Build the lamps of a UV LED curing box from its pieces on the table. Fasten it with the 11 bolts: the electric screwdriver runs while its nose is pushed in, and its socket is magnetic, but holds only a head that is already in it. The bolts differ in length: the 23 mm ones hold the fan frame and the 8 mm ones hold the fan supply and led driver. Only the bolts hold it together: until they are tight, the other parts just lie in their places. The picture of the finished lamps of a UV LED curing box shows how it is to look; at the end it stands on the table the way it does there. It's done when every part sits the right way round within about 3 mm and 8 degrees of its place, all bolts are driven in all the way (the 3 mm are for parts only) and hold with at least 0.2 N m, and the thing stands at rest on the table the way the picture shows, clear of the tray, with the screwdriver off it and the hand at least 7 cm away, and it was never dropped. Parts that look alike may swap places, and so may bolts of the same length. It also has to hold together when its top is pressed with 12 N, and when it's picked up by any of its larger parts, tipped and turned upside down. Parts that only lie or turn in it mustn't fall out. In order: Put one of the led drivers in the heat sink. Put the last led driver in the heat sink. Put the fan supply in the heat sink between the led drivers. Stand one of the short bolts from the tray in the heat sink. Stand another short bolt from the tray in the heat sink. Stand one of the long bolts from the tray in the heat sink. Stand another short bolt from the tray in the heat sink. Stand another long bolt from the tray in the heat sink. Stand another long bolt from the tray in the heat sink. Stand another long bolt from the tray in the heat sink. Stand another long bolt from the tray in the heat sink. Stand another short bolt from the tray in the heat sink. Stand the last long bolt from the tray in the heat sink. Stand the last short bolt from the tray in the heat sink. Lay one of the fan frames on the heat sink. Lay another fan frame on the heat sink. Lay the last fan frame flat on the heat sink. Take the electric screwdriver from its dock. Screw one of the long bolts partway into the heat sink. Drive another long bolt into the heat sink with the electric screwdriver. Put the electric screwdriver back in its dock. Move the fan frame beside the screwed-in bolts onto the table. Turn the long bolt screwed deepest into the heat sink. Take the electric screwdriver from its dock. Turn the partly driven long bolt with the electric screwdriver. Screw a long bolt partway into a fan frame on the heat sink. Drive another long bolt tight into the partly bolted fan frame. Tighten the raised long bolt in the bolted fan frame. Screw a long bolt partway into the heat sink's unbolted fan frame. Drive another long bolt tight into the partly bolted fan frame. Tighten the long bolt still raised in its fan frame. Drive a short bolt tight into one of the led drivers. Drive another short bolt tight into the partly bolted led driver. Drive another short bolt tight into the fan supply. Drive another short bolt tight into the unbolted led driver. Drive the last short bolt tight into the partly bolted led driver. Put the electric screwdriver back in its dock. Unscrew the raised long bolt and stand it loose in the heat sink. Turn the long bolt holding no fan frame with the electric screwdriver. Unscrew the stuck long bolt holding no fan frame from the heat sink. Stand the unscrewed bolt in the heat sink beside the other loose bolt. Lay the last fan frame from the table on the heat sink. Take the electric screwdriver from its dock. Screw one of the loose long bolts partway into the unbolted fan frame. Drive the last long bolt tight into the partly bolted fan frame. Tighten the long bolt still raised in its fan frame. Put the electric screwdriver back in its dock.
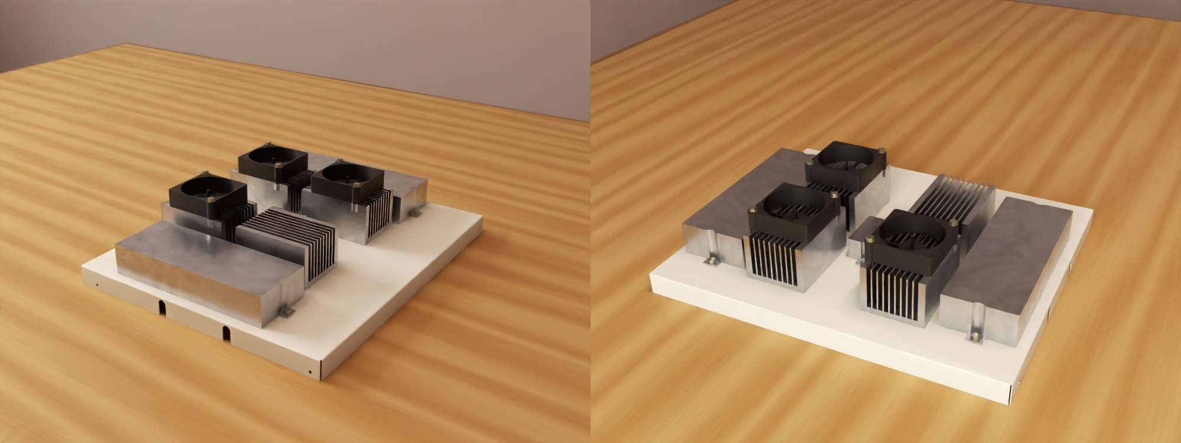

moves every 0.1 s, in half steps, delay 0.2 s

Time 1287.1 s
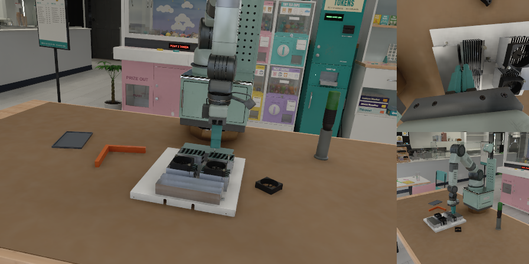C519 R517586471501600500497500400006e517447488

R499498498500482500500
R499498498500488500500
R497498499500494500500
hold
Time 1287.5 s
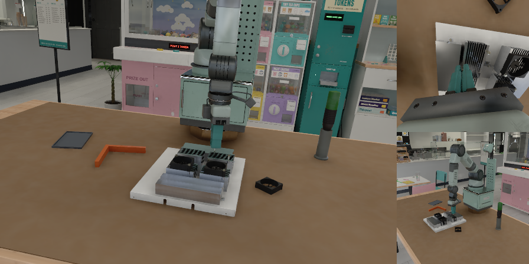C519 R517586471500600500514500401006e517447488

hold
hold
hold
hold
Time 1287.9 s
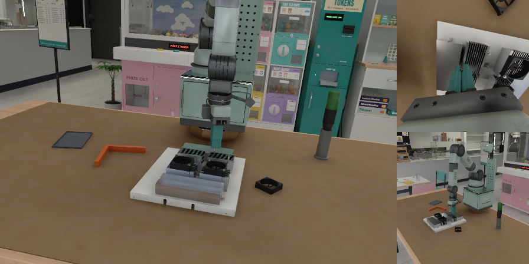C519 R517586471501600500515500401006e517447488

hold
hold
hold
hold
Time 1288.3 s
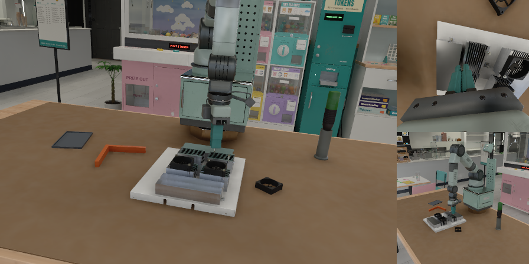C519 R517586471500600500515500401006e517447488

hold
hold
hold
hold
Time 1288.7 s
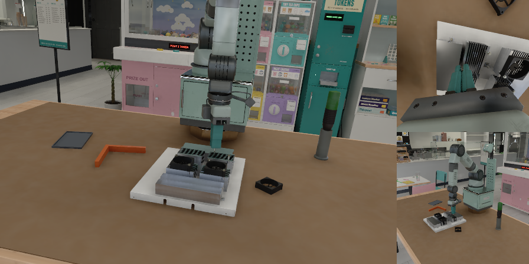C519 R517586471500600500515500401006e517447488

hold
hold
hold
hold
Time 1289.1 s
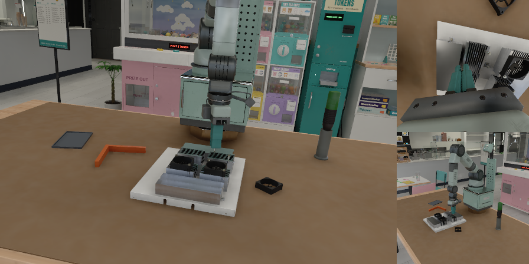C519 R517586471500600500515500401006e517447488

hold
hold
hold
hold
